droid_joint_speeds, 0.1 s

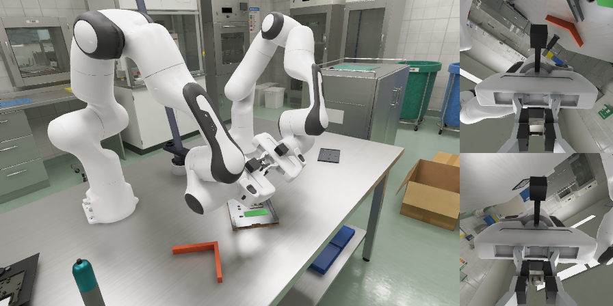R joints 15 23 5 138 108 82 51, 467 -17 176, 1 100 1, -84 0 54, 19. L joints -23 33 44 136 100 65 -132, 467 9 175, 0 -100 2, 82 -1 -57, 15. Camera 964 -655 585, -64 65 -41, 73 69 -5

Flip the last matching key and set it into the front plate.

[-0.01, 0.00, -0.01, 0.01, -0.01, 0.01, 0.00, 0.70, 0.00, 0.00, -0.01, 0.00, -0.01, 0.01, 0.01, 1.00]
